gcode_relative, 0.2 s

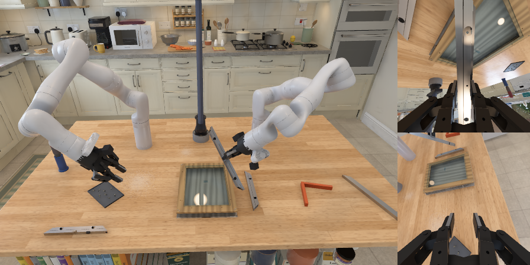R 553 -313 214, -11 65 -75, 97 -10 -23, 36. L 435 105 190, -43 -50 -75, 64 -76 14, 23. Camera 1246 -21 798, -86 1 -52, 2 100 -2

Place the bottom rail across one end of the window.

T1 G91 G1 X16.6 Y-40.2 Z-14.4 A-8.0 B-1.7 C2.5 S35.6
T2 G91 G1 X-0.4 Y8.5 Z-13.5 A5.4 B-8.5 C-9.1 S0.0
